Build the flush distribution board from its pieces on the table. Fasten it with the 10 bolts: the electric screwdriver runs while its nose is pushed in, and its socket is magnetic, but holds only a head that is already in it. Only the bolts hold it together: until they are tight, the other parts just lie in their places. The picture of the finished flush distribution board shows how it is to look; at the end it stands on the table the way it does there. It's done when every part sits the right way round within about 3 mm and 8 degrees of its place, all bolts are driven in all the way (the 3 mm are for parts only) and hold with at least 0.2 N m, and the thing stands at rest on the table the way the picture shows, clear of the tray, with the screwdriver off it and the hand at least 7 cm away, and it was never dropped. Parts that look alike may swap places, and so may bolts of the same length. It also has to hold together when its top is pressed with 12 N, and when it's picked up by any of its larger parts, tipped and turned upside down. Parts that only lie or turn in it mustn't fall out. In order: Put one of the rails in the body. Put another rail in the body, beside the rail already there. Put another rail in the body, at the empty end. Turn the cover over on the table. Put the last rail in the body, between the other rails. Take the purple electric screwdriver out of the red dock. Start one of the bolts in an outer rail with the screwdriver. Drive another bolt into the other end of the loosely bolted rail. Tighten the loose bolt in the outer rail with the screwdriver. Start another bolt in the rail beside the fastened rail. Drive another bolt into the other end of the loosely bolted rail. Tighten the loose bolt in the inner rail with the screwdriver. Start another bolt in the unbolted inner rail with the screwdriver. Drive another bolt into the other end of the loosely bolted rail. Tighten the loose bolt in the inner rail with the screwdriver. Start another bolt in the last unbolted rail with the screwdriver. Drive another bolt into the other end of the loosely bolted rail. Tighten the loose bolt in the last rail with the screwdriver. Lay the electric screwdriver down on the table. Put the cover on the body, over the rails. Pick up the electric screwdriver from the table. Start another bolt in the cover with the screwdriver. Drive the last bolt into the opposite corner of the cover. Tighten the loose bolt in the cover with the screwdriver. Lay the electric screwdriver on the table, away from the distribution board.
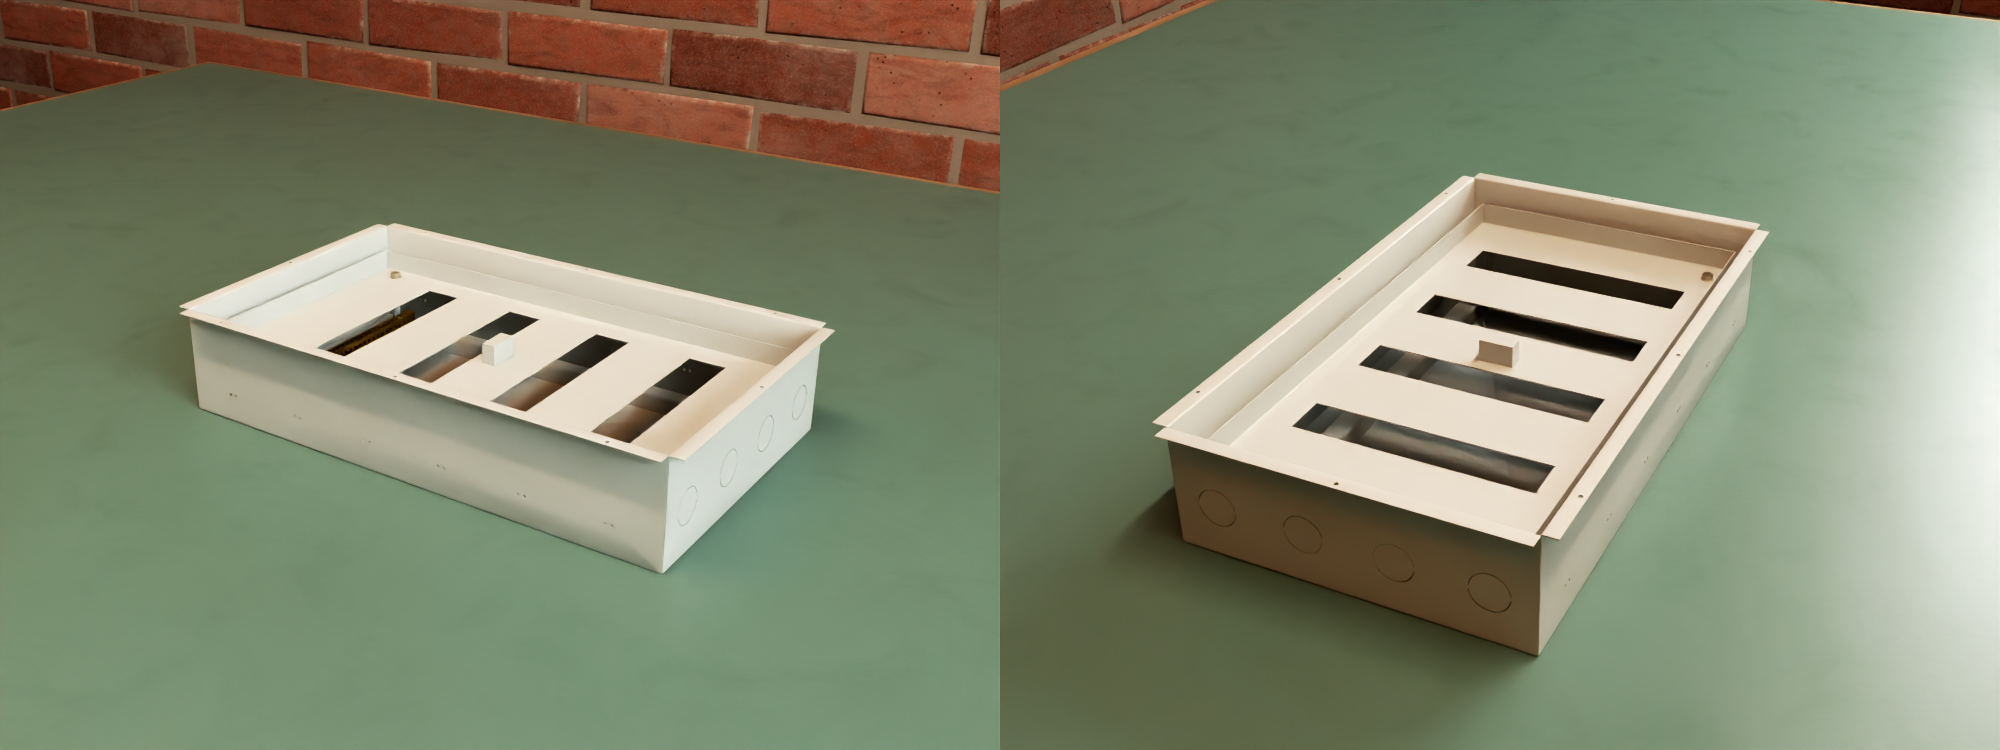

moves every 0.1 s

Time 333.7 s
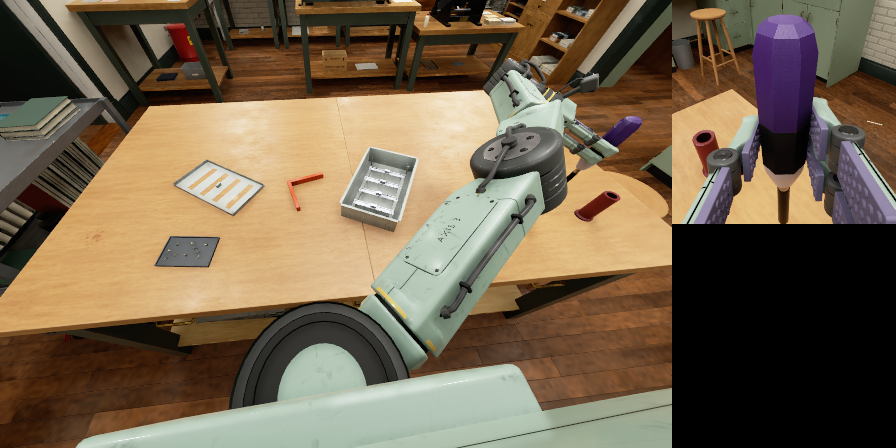C553 R646578360576532443440500420030e562554313 E492554

B500529500
B500526500
B501521500
B501515500
B500509500
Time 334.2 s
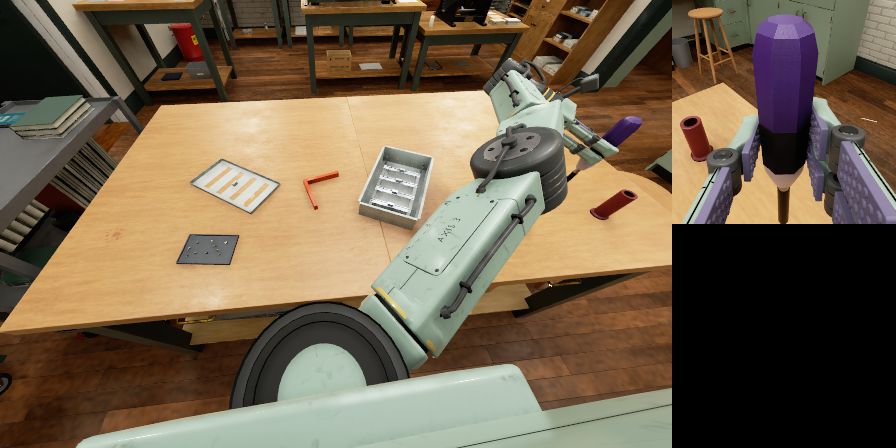C553 R646577360576531443440500420030e563554312 E492554

hold
hold
hold
hold
hold
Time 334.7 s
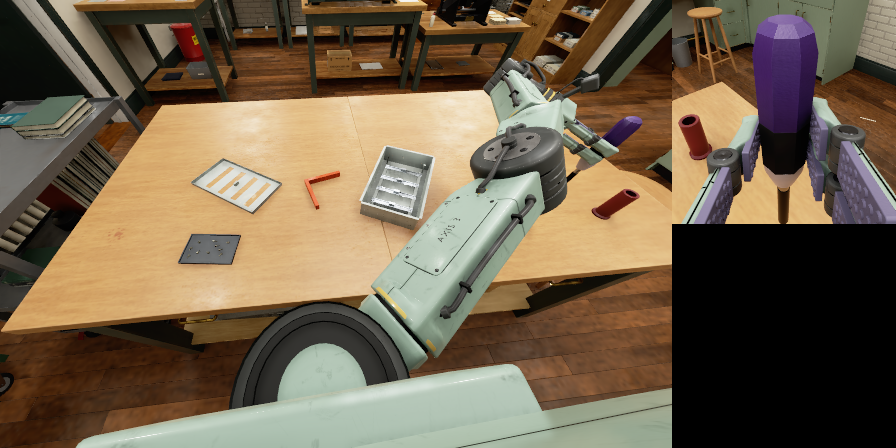C553 R646578360576532443440500420030e562554312 E492554

hold
hold
hold
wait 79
Re505509497
Re509515496
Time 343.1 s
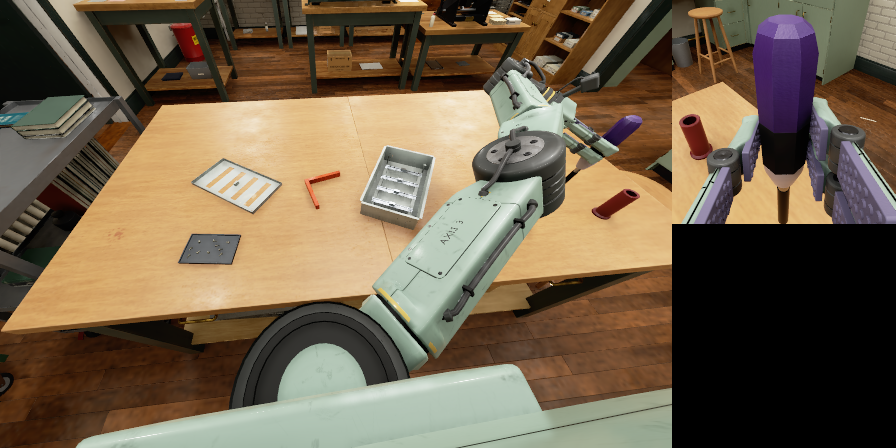C553 R646577361576532444440500420030e563555312 E492554

Re509517496
Re507516498
Re505517499
Re504516499
Re503517500
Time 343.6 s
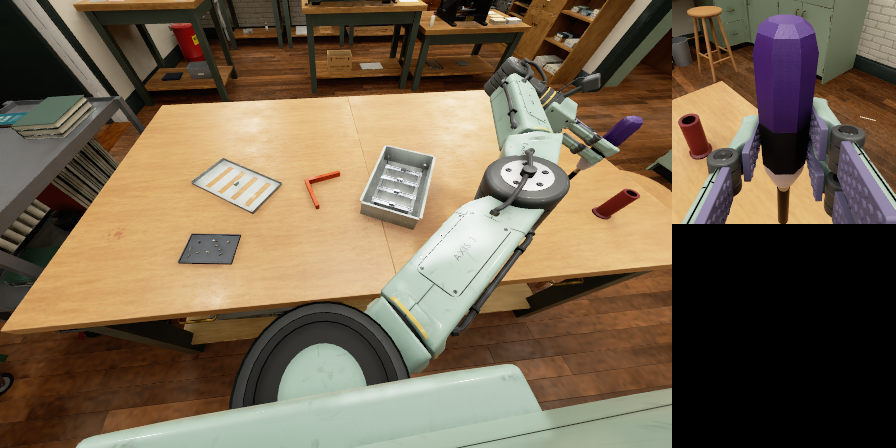C553 R646577360576532443440500420030e567564311 E492554

Re502517501
Re501517502
Re500517502
Re499517503
Re498517504
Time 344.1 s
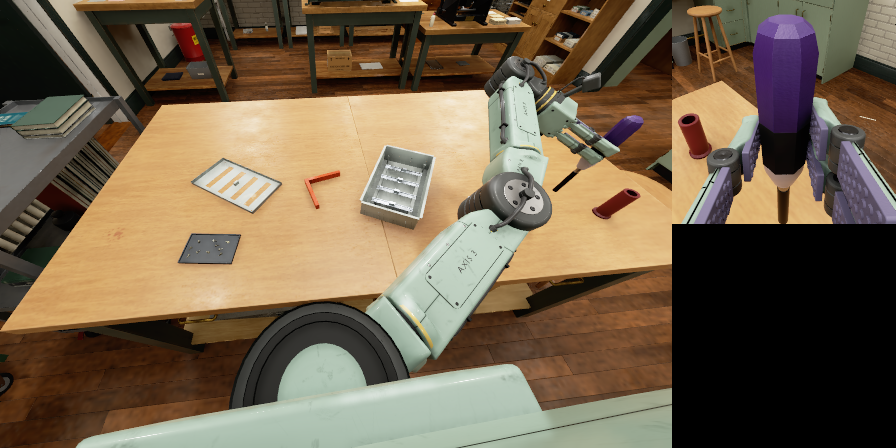C553 R646577360576532443440500420030e567572312 E492554

Re497516505
Re496516505
Re495515506
Re493515507
Re492513507
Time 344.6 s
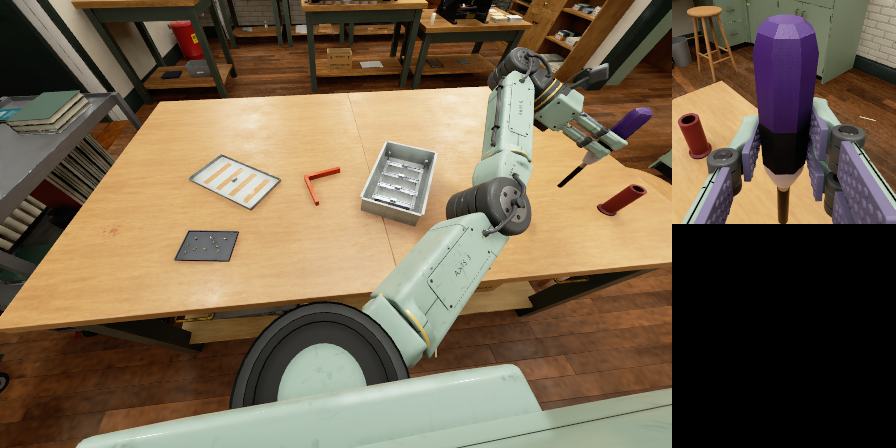C553 R646572360576532443440500420030e565575314 E492554

Re492512507
Re491512508
Re490511508
Re489510509
R499498500e489510508
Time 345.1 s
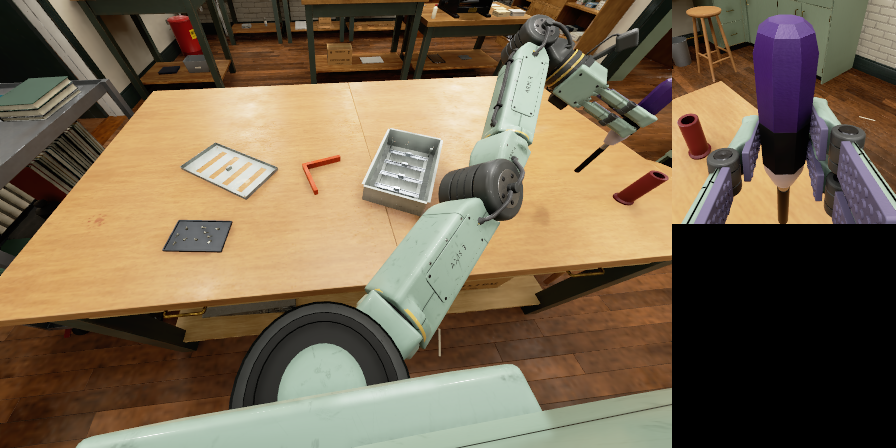C553 R646559360576532443440500420030e560569319 E492554

R493497497502499502500e493513504
R486495492504499505500e498517498
R478493484506499508500e500519495
R470490480508499511500e490519501
R465490478510499513500e471518514
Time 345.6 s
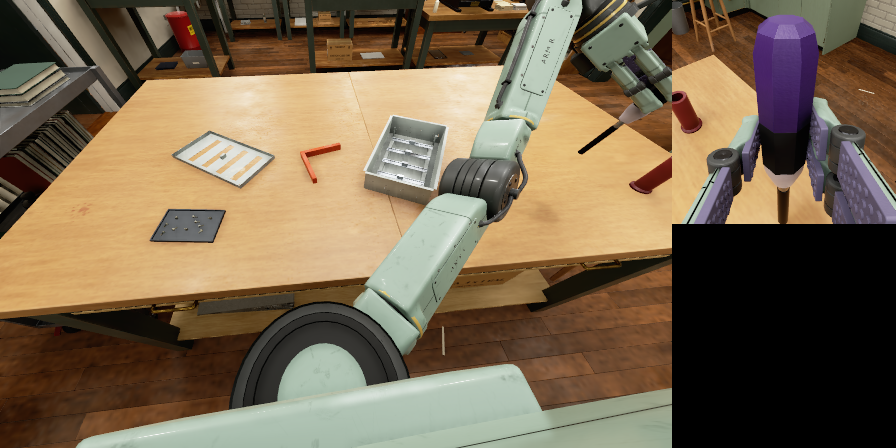C553 R635544354571549450442500419030e559567320 E492554

R461492476510499514500e455511524
R460496475509499514500e449503525
R459498476509498514500e448494522
R458499478508498513500e449490519
R456499480507498512500e451487518
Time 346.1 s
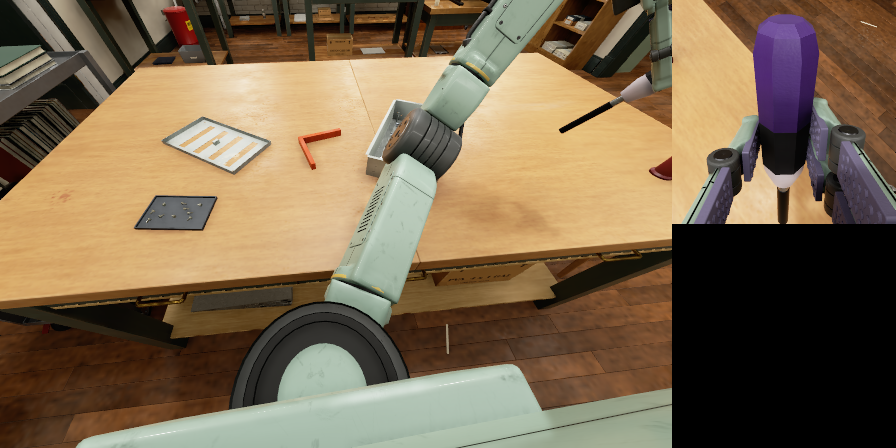C553 R615531341557573463445501416030e535558333 E492554

R455498482506498511500e454487517
R453497482506498510500e454486517
R453500485504498509500e451486515
R452500487503497507500e445483513
R451500488503497506500e440482510
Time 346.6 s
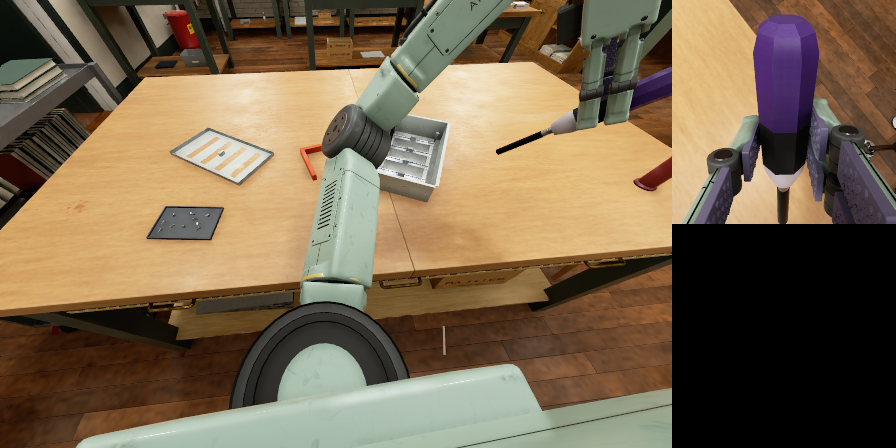C553 R591543332546584473450500414030e510562341 E492554

R451500489502497505500e437480506
R449501489501496503500e431479502
R448501489501496502500e427479496
R448500490501496502500e427477490
R447499490500496502500e426474483
